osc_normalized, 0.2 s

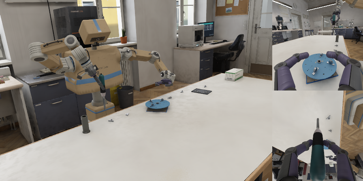R 424 -196 272, 14 41 -90, -94 33 1, 24, tips 0 -20 145, 0 21 146. L 398 333 147, 42 -91 0, -91 -42 0, 44, tips 0 30 130, 0 -30 130. Base. Camera 1534 -825 643, -74 59 -31, 64 77 -7

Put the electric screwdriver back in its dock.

[-0.015, -0.224, -0.002, 0.002, 0.002, 0.037, 0.86, 0.000, 0.000, 0.000, 0.000, 0.000, 0.000, 0.000, 0.000, 0.000, 0.000, 0.000, 0.000, 0.31, 0.000, 0.000, 0.000, 0.000, 0.000, 0.000, 0.000, 0.000, 0.000]
